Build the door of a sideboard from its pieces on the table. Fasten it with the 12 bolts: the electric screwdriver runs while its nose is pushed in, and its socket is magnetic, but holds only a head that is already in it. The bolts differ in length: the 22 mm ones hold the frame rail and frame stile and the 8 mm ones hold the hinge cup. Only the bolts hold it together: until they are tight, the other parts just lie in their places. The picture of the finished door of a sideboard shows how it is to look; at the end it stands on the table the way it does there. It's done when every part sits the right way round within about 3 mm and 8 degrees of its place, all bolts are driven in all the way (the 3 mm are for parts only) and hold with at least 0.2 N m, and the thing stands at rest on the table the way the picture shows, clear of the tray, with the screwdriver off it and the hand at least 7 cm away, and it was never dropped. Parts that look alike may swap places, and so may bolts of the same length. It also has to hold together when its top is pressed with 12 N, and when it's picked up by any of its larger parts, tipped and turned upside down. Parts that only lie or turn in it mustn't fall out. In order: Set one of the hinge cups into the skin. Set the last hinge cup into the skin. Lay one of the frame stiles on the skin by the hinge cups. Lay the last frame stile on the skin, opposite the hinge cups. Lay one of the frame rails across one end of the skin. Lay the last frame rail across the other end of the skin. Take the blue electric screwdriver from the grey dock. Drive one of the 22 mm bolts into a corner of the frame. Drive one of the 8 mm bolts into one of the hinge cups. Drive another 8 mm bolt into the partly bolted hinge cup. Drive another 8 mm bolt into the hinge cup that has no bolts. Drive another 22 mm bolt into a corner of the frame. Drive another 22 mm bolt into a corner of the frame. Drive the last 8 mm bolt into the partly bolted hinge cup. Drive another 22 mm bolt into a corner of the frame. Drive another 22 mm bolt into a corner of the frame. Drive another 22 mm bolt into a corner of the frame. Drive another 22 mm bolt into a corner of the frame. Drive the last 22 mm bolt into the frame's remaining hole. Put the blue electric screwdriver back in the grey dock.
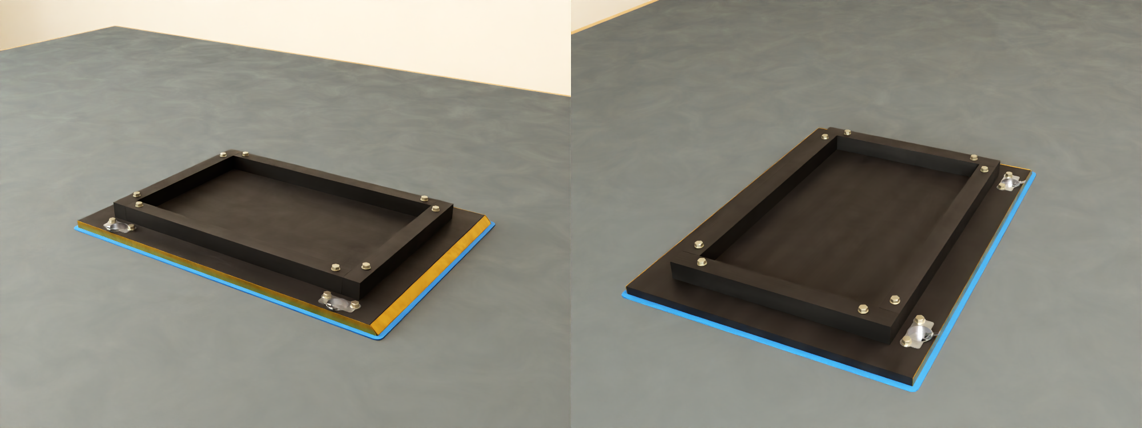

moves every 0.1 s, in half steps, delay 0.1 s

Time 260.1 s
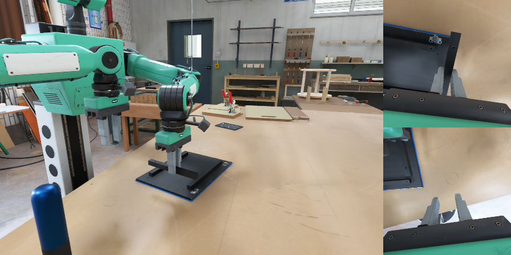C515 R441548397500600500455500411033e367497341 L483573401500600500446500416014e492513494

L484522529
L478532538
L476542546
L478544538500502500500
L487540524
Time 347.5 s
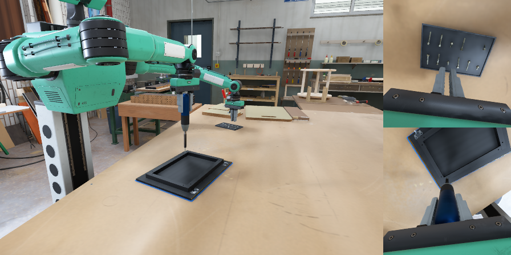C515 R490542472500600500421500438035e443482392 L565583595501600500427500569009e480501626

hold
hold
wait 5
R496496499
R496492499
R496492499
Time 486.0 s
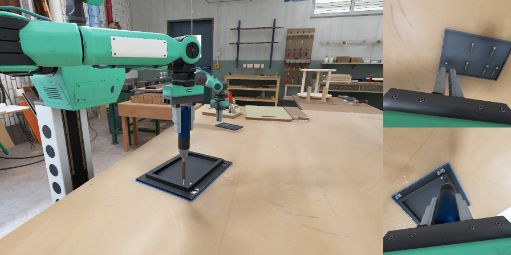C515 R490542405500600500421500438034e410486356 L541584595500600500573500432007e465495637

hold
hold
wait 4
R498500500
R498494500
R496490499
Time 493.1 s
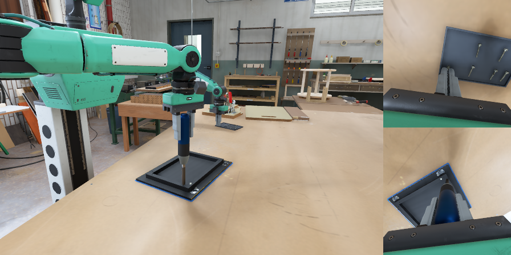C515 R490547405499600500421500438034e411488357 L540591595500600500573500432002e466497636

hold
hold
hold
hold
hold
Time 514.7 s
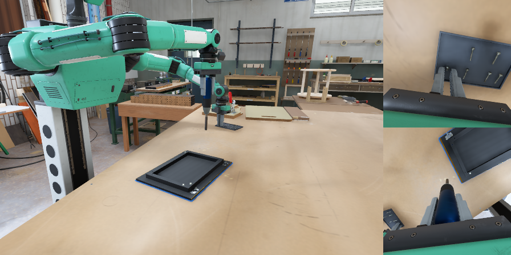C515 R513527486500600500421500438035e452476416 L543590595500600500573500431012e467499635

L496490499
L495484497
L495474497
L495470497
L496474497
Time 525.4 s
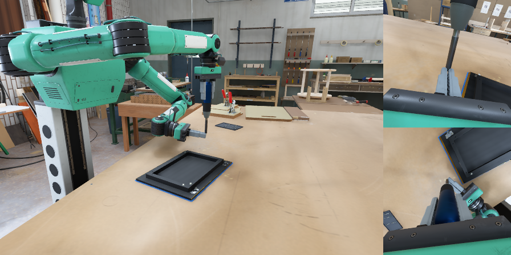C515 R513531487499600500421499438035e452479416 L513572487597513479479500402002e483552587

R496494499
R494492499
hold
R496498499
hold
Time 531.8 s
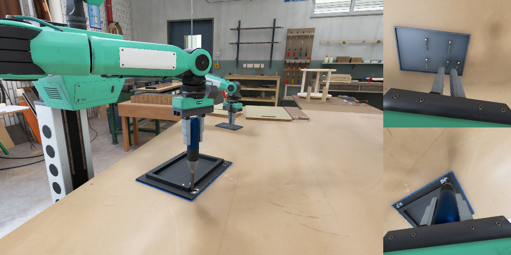C515 R497549401500600500421500438035e413489358 L559584581500600500568500426012e479509625

hold
R498498500
hold
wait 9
L498498500
L498506500
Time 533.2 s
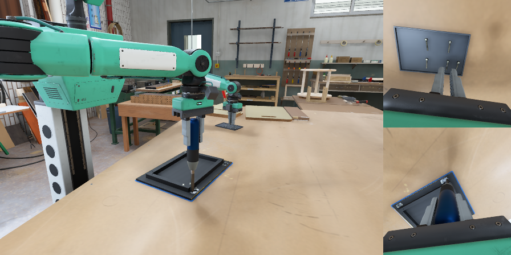C515 R497549401500600500421500438035e413489358 L559584581500600500568500426012e479509625

L496516499
R496496499 L498528500500498500500
L498530500
R498498500 L498522500
R498500500 L498510500500500498500
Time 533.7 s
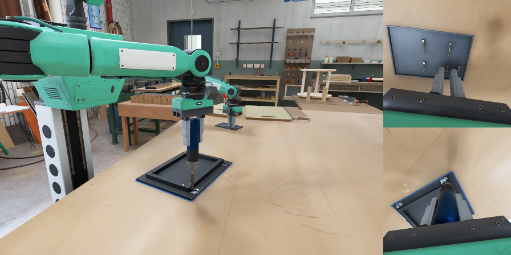C515 R497549400500600500421500438035e413489358 L559590580500600500568500427012e479511624

R496502499
R498504500
R498510500
R498514500
hold
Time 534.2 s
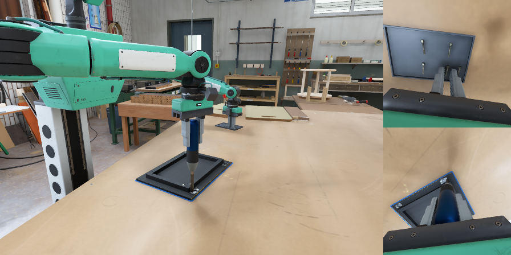C515 R497550400500600500421500438035e413490359 L559591580500600500568500427012e479511623

hold
hold
hold
hold
hold
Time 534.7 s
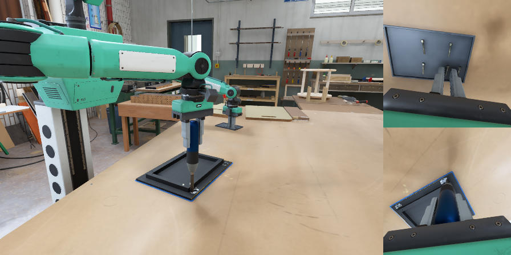C515 R497551400500600500421500438035e414490359 L559591580500600500568500427012e479511623

L498504500500500500495
hold
L500504498500500498497
hold
L498504498
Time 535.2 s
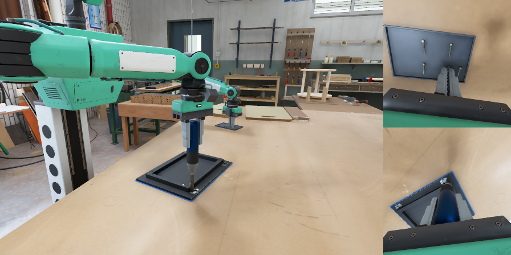C515 R497551400500600500421499438035e414490359 L559591581500600500568500427002e479511623

hold
hold
hold
hold
hold
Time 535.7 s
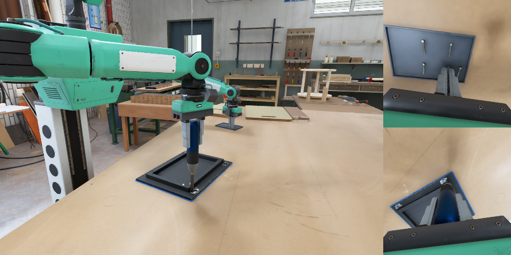C515 R497551400500600500421499438035e414490359 L559591581500600500568500427002e479511623

hold
hold
hold
hold
hold
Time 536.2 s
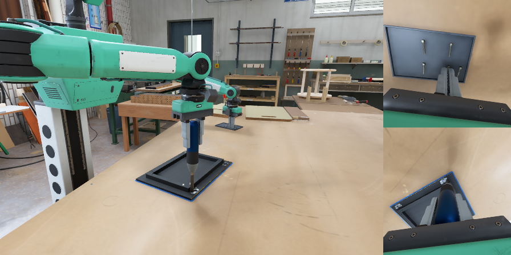C515 R497551400500600500421499438035e414490359 L559591581500600500568500427002e479511623

R496506499 L498500498
L499492496
R498506500 L499478496
L495464495
R496506499 L487464475498506489500
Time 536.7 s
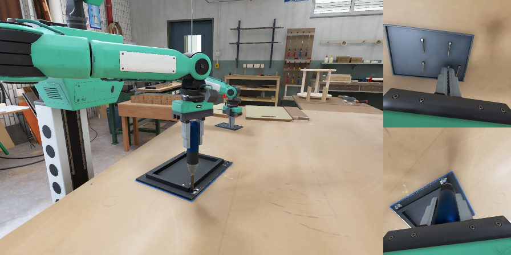C515 R497551400499600500421499438035e413490359 L559589580501600500568500427002e479511624

L477472451496516477500
L469482429496522467500
L462488415497524463500
L459490410498524461500
L461490411498524459500
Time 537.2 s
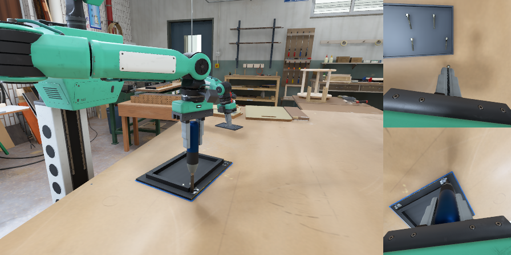C515 R497551401500600499421499438035e413490358 L552583566523597496555484418002e474506630

R496508499 L460490413500524457500
L459492410504524458500
L458490412507524456500e513528484
L460486414507522456500
R498506500 L459484410509520455500
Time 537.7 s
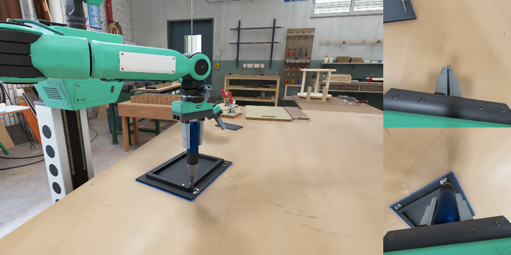C515 R497552401500600500421500438035e413490358 L541581541558581488524469408002e473509629

L457484408511518455500
L457484410511516455500
L457484410511514453500
R498508498 L457486410513512454500
L457486410515512454500
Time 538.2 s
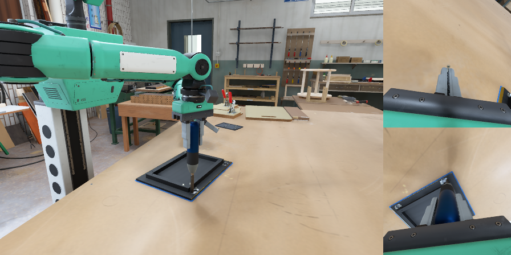C515 R497552401499600499421499438035e414490359 L529577517584552482496473404002e478528617

L455484409517510455500
R496506499 L454484413517506455500
L458484424514504460500e509560416
L465486438513504468500
L476490454509502475500
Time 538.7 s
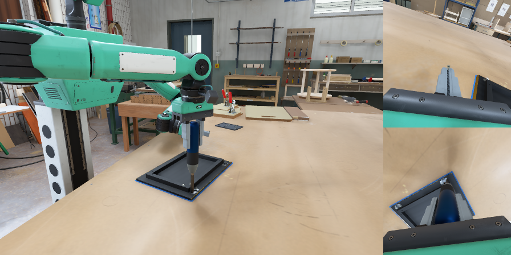C515 R497552400500600500421500438035e414490359 L516573493597516480481492402002e480550595

L485494473505502485500
L492496488
L499498496500500498500
hold
hold
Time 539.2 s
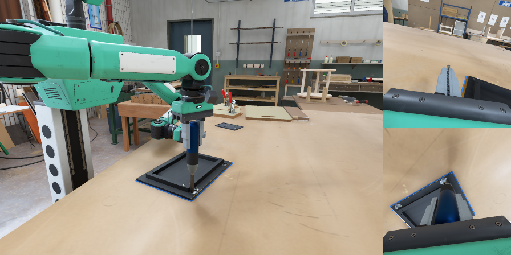C515 R497552400500600500421500438035e413490359 L513571486598505479479499402002e480554587

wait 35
R498504500
R498500500
R496488499
R496476499
R498462502
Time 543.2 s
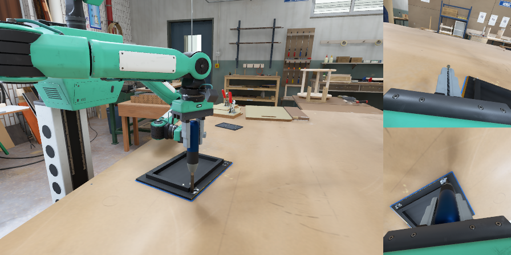C515 R497551400500600500421500438035e413490358 L513571486598505479479499402002e480554587

R498448508
R501448525
R505452546e525474519
R509462569 Le502498498
R511472586e545484540
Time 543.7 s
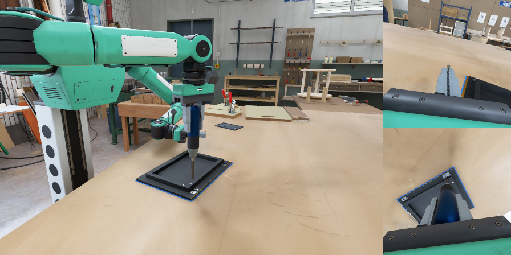C515 R497539405500600500421500438035e416484360 L513571486598505479479499402002e480553587

R514478595
R515470597
R513474598
R513476596
R515478597
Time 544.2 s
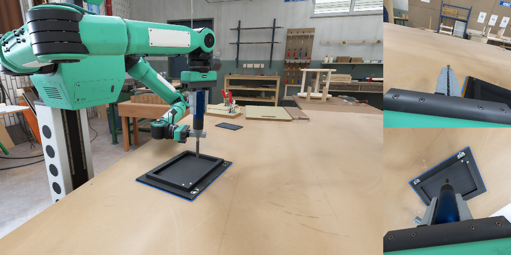C515 R502533431500600500421499438035e429480373 L513571486598505479479499402002e481554587

R518474595
R517474599
R515478599
R513482596
R514480595
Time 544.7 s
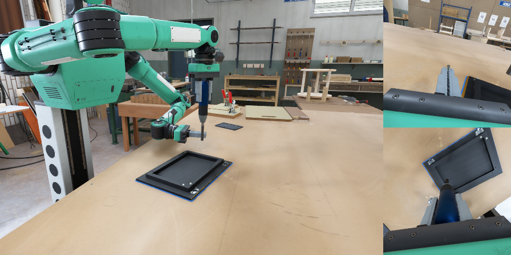C515 R508528458499600500421499438035e443477392 L513571486598505479479499402002e481554587

R514480595 L496498499
R512478592
R508486573
R503498545
R502508521
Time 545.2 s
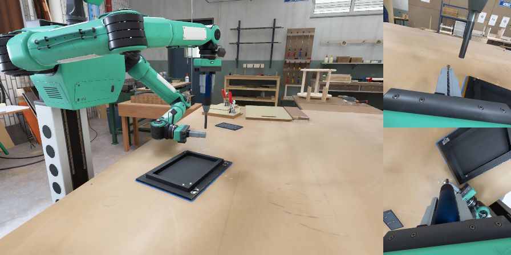C515 R513524483499600499421499438035e451475413 L513571487598505479479499402002e481554587

R499510506
hold
R496498497
hold
hold
L498496500
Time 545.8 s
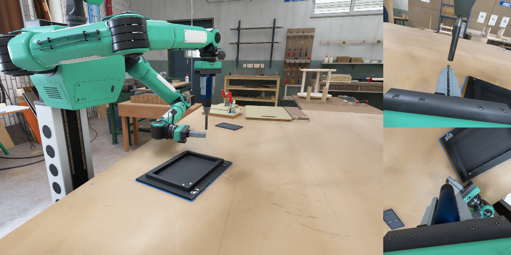C515 R513526486500600500421500438035e452476416 L513571487598505479479499402002e481554587

R496496499 L498498500
L498498500
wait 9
R496498499
R494502501
R494506501
R496504501
R496502501
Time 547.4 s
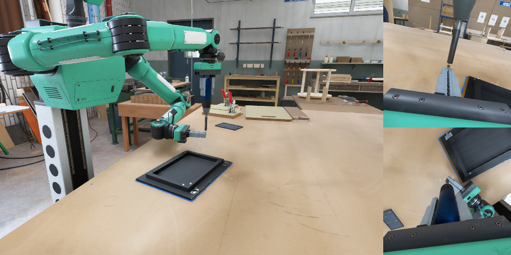C515 R513527486500600500421500438035e452477415 L513571487598505479479499402002e481554587

R496502501
R496504499
R496508497
R498512498
R498514498 L498492498500500498500
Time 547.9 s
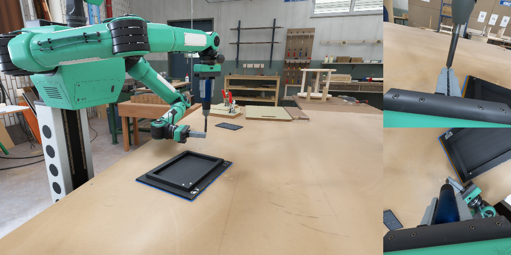C515 R513529486500600500421500438035e452478415 L513572487598505479479499402002e480554587

R498512500
R496508499
R496508499 L496492499
R496502499
R496498499
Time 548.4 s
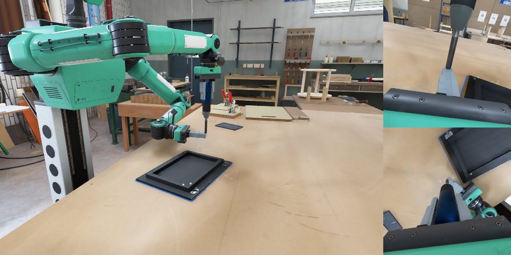C515 R513531486499600500421499438034e452479415 L513572487598506479479500402000e481554587

R496492499
R496496499
R496498499
hold
hold
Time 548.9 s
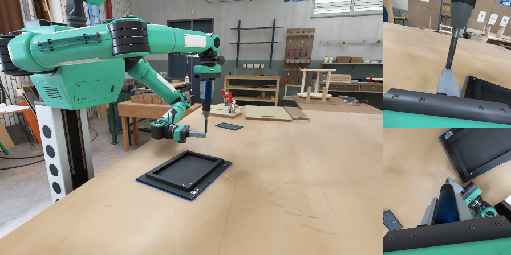C515 R513530486500600500421500438034e452478415 L513571486598505479479500402000e481554587

hold
hold
R496502499
R496500499
L498496500500500498512
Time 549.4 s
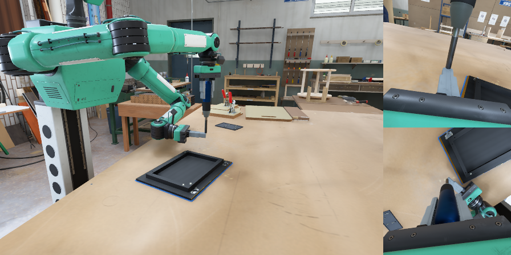C515 R513530486500600500421500438034e452478415 L513571487598505479479500402000e480554587

R496498499
hold
hold
hold
L492500500
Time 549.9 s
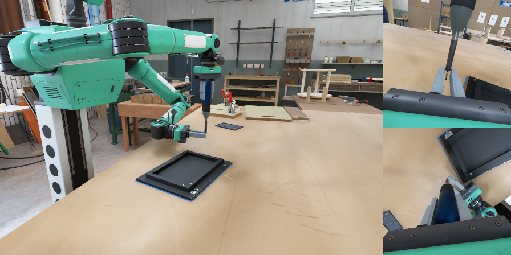C515 R513531486500600500421500438034e452478415 L513571487598504479479500402012e481554587

L485500503
R498490498 L476496507
R501488496 L475496515499500504500
R500486492 L494502540493500517500
R493484484 L517506567487498532500
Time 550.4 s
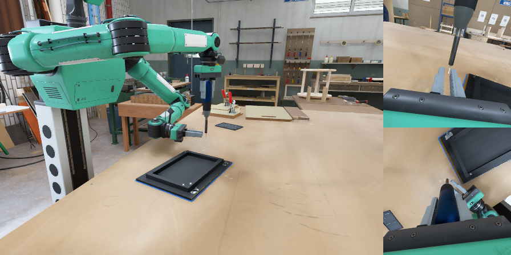C515 R513530486500600500421500438034e452478415 L509571490597508479479498402012e479554589

R475488464 L531506582484496540500
R456494442 L535506589484494542500
R447500428 L537506589485492542500
R444500425e467498420 L539506589485490544500
R443498427 L537506591485488544500
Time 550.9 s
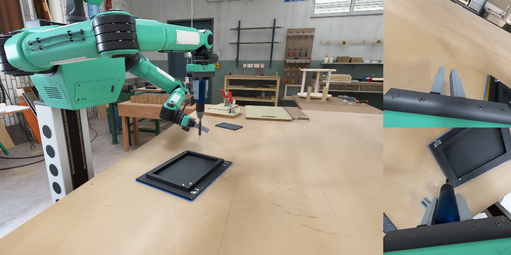C515 R504529473500600500421500438034e447477402 L519574513589541480489478403012e477537612

R443494427 L533506592487486542500
R443494427 L533508590489484543500
R441496427 L535508589489484543500
R443500427 L534508586489482543500
R443500427 L535508589491480543500
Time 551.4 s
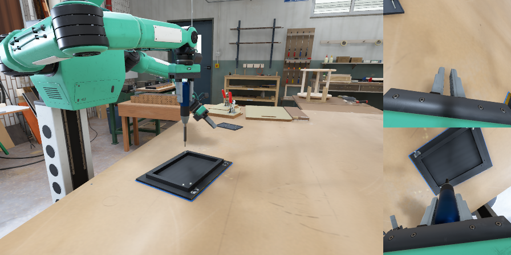C515 R489529454500600500421500438034e435477380 L530577538568572485514467407012e471510630

R441500427 L533506588494480542500
R441500427e437500438 L531504590494478540500
R441500427 L531502592496476542500
R443500427 L531502590498476542500
R445500428 L529504589500476541500
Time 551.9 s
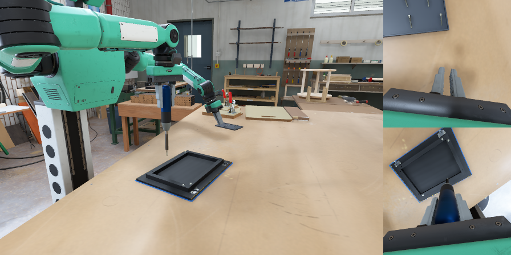C515 R473530434500600500421500438034e417478362 L541578563537592492546475415012e466497636

R448504433 L525504589500476539500e515504489
R464510454 L527502589502476539500
R478516477 L528502585505478536500
R491516494 L521514557503484525500
R496510499 L511520529504490513500
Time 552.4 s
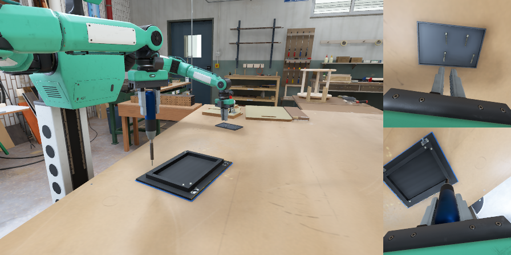C515 R464533422500600500421500438034e402480352 L549580586504600499568496427012e469499634

R496506501 L502518511
R494504499 L498510502
hold
L496500499
hold
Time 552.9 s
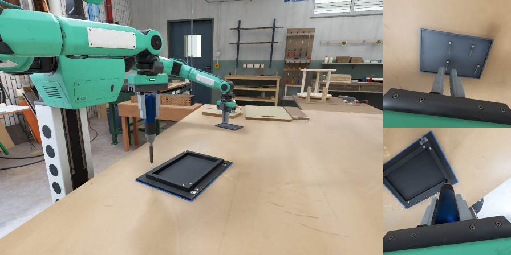C515 R463536422500600500421500438034e402481352 L550584589500600500570500429012e471503632

hold
hold
hold
hold
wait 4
R496502501
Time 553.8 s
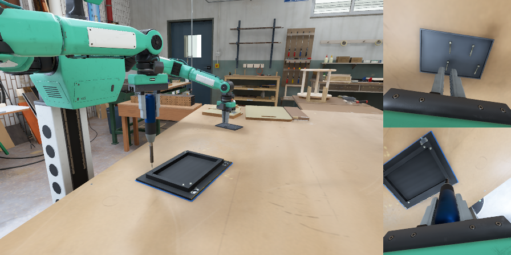C515 R463535422500600500421500438034e402481352 L550584589500600500570500429012e471503632

R496514501
R496520501
R496518501
R496514501
R498506500
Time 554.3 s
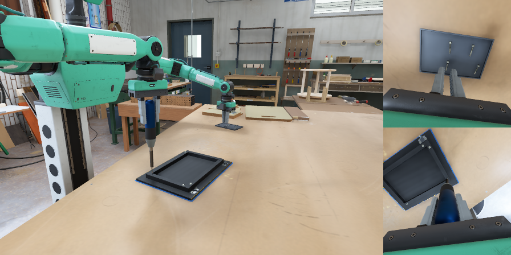C515 R463540422500600500421500438034e402484352 L550584589500600500570500429012e471503632

R498502498
hold
R496498499
hold
R498498500
R498498500
